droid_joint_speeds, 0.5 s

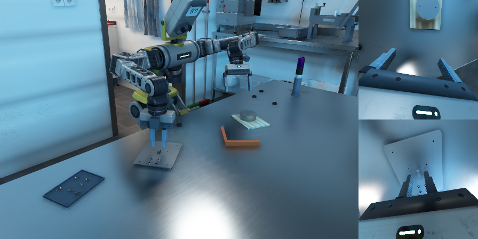R joints 112 64 -121 55 -76 86 -131, 466 -562 44, 0 0 -100, 88 47 0, 30. L joints 104 32 -93 113 -93 71 -137, 435 29 95, 31 -27 -91, -65 -76 0, 110. Torso joints 229. Base. Camera 1098 -1178 521, -60 69 -40, 76 66 0

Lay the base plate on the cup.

[-0.11, 0.00, 0.01, -0.01, 0.02, -0.10, -0.01, 0.73, 0.00, 0.00, 0.00, 0.00, 0.00, 0.00, 0.00, 0.00, 0.000, 0.000, 0.000, 0.000]
